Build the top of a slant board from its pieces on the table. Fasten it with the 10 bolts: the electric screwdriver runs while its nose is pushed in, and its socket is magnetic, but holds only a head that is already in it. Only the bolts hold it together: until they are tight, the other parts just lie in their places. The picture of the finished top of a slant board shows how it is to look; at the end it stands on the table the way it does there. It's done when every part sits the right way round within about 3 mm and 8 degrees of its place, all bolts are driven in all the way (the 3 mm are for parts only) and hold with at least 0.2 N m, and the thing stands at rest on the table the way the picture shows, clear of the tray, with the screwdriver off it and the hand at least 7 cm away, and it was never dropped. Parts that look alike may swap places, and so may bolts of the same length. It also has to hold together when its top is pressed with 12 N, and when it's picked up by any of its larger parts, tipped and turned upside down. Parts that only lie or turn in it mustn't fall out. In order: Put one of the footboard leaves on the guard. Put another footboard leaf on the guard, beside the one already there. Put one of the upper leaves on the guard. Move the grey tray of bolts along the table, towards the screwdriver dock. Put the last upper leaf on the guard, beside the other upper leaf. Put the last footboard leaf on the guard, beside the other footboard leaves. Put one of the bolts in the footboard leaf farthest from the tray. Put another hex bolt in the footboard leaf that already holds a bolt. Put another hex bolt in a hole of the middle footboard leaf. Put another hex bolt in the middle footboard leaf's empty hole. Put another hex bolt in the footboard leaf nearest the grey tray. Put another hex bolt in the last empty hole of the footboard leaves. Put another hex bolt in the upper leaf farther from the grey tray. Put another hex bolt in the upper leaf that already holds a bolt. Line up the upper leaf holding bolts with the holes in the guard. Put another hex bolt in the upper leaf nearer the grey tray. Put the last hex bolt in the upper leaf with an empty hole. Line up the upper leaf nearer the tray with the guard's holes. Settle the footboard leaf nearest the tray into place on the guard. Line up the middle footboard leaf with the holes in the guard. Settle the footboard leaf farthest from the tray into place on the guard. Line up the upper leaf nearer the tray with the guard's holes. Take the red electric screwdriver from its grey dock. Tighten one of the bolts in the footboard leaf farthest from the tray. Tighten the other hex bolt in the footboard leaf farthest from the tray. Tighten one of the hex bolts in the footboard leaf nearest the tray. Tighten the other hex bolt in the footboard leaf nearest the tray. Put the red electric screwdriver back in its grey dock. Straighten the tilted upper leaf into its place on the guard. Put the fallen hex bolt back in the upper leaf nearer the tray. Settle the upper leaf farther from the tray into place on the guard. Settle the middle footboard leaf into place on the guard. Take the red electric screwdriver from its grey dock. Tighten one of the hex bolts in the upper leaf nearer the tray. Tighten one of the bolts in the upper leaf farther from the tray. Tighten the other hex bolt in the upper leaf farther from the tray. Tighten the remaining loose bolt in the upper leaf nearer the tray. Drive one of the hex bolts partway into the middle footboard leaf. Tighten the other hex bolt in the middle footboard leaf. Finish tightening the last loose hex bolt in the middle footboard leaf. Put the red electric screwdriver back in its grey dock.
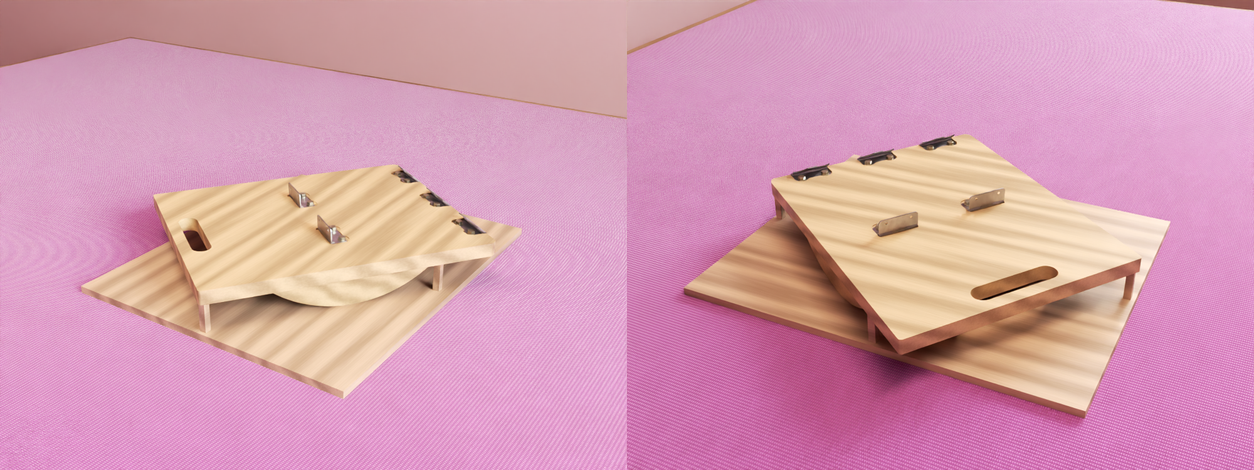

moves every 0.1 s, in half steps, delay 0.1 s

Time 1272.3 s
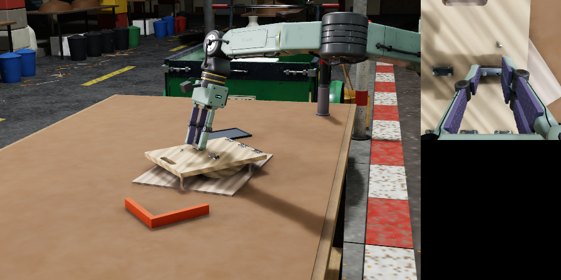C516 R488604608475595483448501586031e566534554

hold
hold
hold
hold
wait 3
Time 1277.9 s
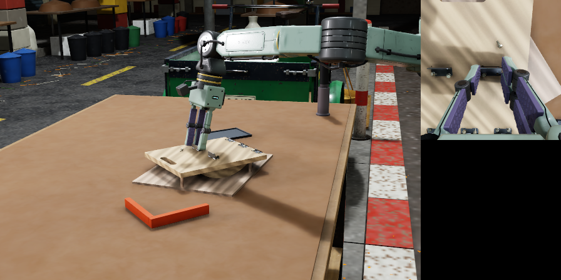C516 R488604608480597488448500586031e565536554

hold
hold
hold
hold
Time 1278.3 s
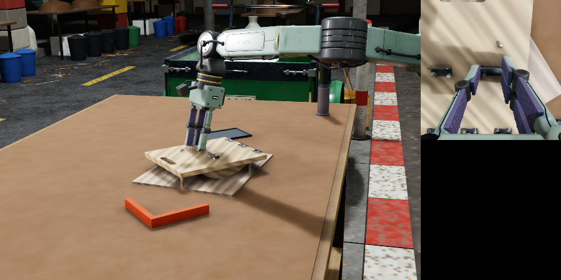C516 R488604608480597488448500586031e565536554

hold
hold
hold
hold
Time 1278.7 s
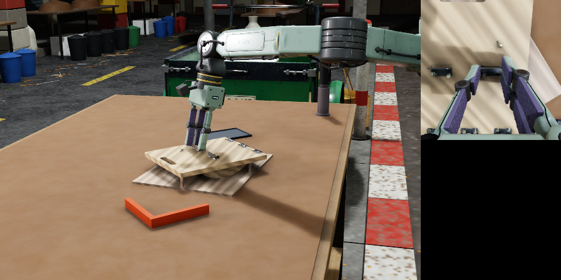C516 R488604608480597488448500586031e565536554

hold
hold
hold
hold
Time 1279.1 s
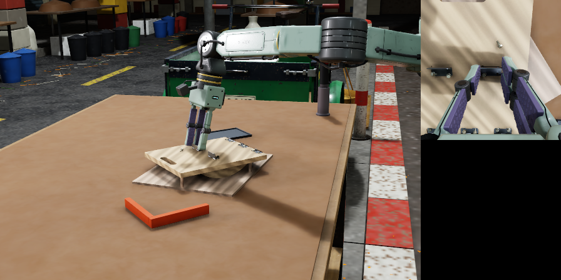C516 R488604608480597488448500586031e565536554

hold
hold
hold
hold
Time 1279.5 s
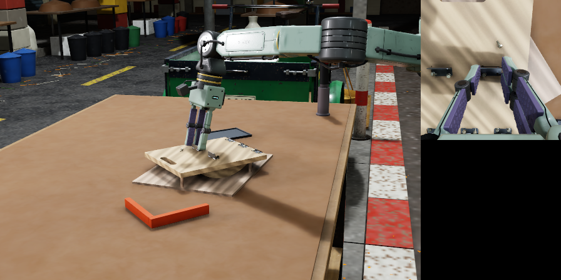C516 R488604608480597488448500586031e565536554

hold
hold
hold
hold
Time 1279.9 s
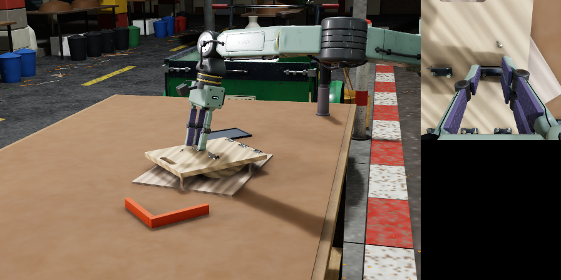C516 R488604608480597488448500586031e565536554

hold
hold
hold
hold
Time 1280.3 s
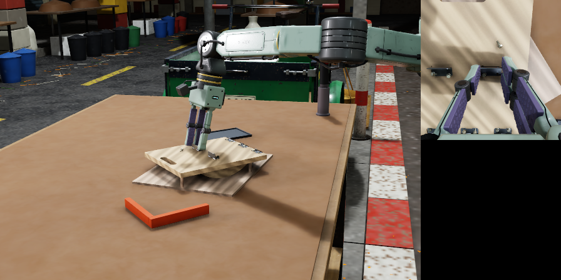C516 R488604608480597488448500586031e565536554

hold
hold
hold
hold
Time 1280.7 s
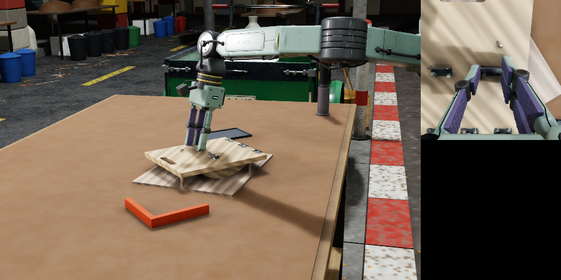C516 R488604608480597488448500586031e565536554

hold
hold
hold
hold
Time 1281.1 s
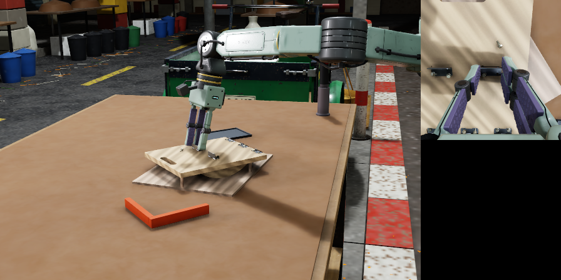C516 R488604608480597488448500586031e565536554

hold
hold
hold
hold
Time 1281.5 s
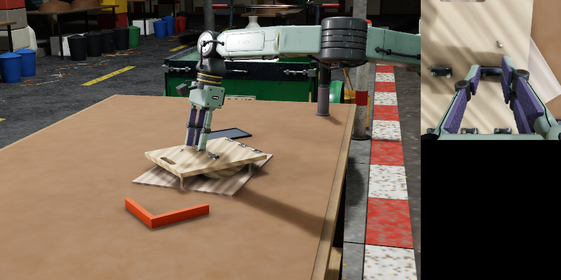C516 R488604608480597488448500586031e565536554

hold
hold
hold
hold
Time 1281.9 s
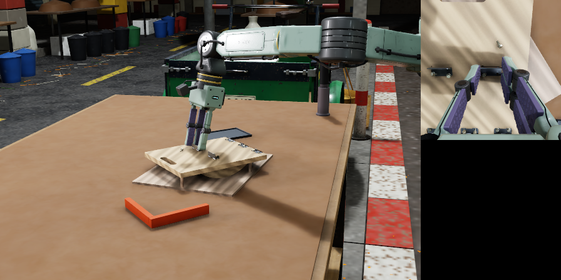C516 R488604608480597488448500586031e565536554

hold
R500504500
hold
hold
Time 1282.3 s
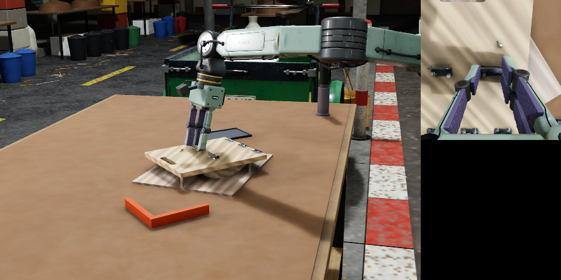C516 R488604608480597488448500586031e565536554

hold
R501504499
hold
hold
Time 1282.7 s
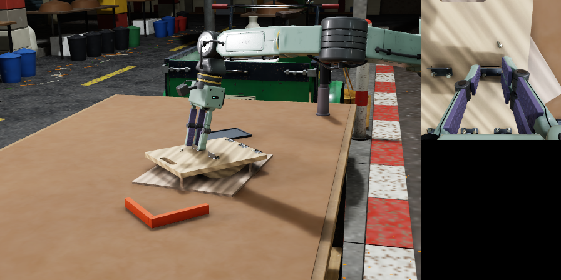C516 R488604608480597488448500586031e565536554

hold
hold
hold
hold
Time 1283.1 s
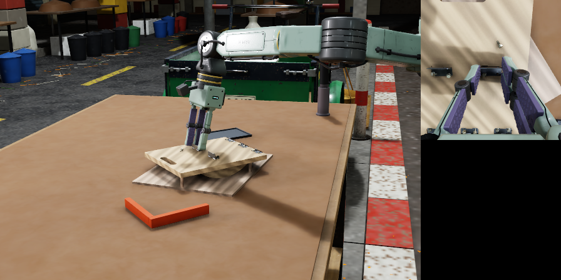C516 R488604608480597488448500586031e565536553

hold
hold
hold
hold
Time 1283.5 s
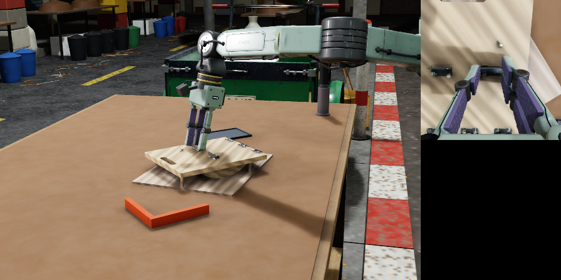C516 R488604608480597488448500586031e565536553

hold
hold
hold
hold
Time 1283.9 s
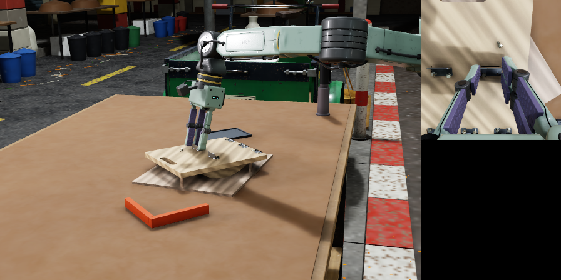C516 R488604608480597488448500586031e565536553

hold
hold
hold
hold
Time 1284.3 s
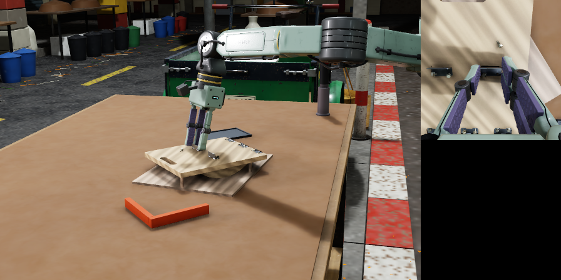C516 R488604608480597488448500586031e565536553

hold
hold
hold
hold
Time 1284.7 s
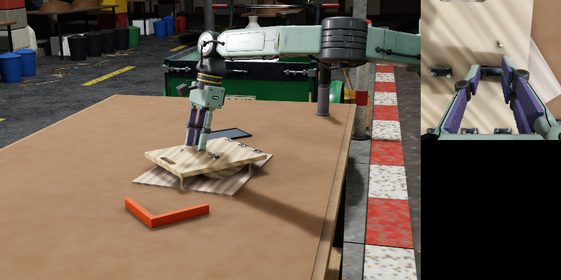C516 R488604608480597488448500586031e565536553

hold
hold
hold
hold
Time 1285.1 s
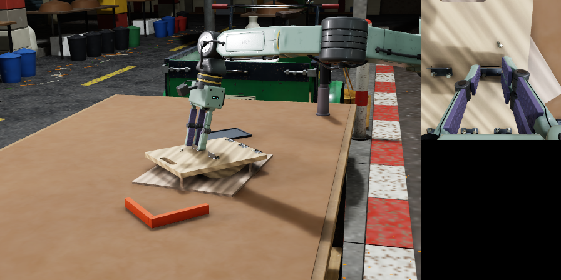C516 R488604608480597488448500586031e565536553

hold
hold
hold
hold
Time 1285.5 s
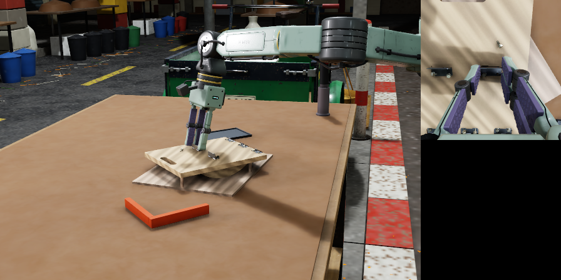C516 R488604608480597488448500586031e565536553

hold
hold
hold
hold
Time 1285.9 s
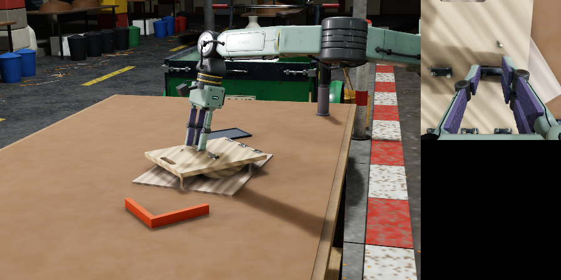C516 R488604608480597488448500586031e565536553

hold
hold
hold
hold
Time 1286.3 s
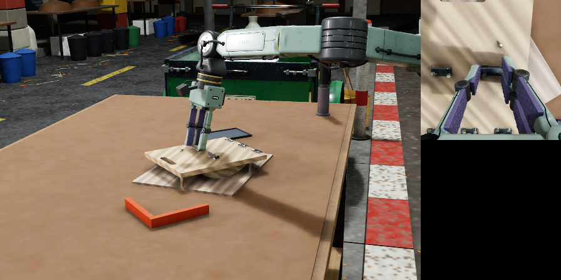C516 R488604608480597488448500586031e565536553

hold
hold
hold
hold
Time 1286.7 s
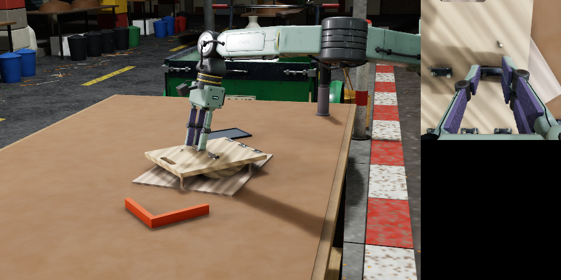C516 R488604608480597488448500586031e565536553

hold
hold
hold
hold
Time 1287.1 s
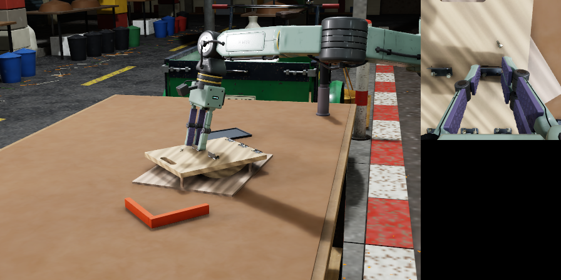C516 R488604608480597488448500586031e565536553

hold
hold
hold
hold
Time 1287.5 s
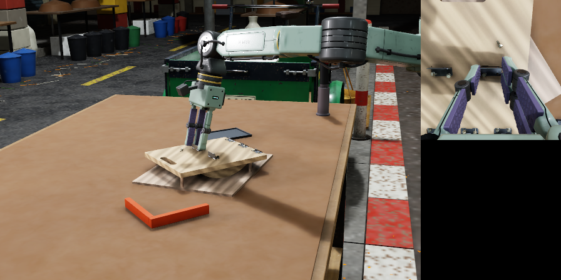C516 R488604608480597488448500586031e565536553

hold
hold
hold
hold
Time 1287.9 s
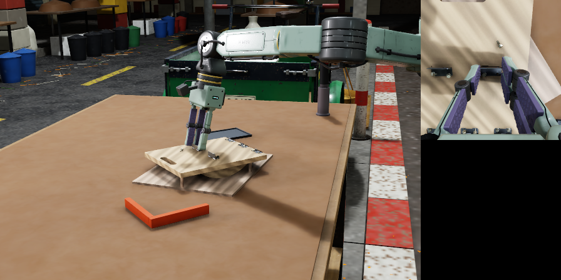C516 R488604608480597488448500586031e565536553

hold
hold
hold
hold
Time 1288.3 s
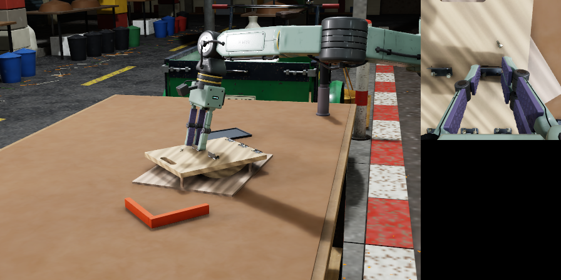C516 R488604608480597488448500586031e565536553

hold
hold
hold
hold
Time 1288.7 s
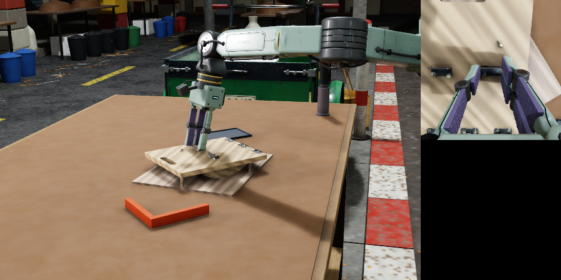C516 R488604608480597488448500586031e565536553

hold
hold
hold
hold
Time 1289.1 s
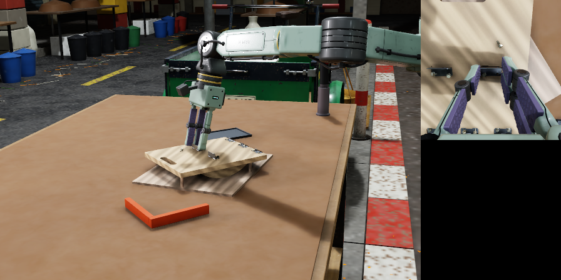C516 R488604608480597488448500586031e565536553

hold
hold
hold
hold
